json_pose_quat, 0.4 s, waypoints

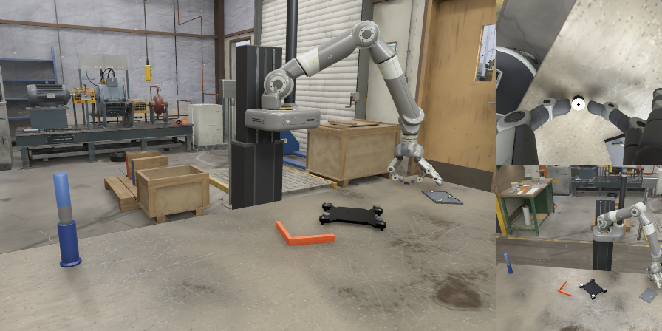R 411 446 12, 4 2 -100, 87 49 4, 26, tips 0 -26 158, 30 125 157, 0 24 160, -30 124 157. Base. Camera 1328 -952 426, -83 52 -22, 53 85 0
{"arm": {"position": [0.411, 0.446, 0.012], "rotation": [0.011, 0.504, 0.863, 0.018], "gripper": 0.026, "thumb": [0.000, -0.026, 0.158], "index": [0.030, 0.125, 0.157], "middle": [0.000, 0.024, 0.160], "ring": [-0.030, 0.124, 0.157]}, "base": [0.000, 0.000, 0.000]}

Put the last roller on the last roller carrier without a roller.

{"arm": {"rotation": [0.011, 0.504, 0.863, 0.019], "gripper": 0.014, "thumb": [0.000, -0.022, 0.157], "index": [0.030, 0.122, 0.159], "middle": [0.000, 0.015, 0.160], "ring": [-0.030, 0.122, 0.159]}}
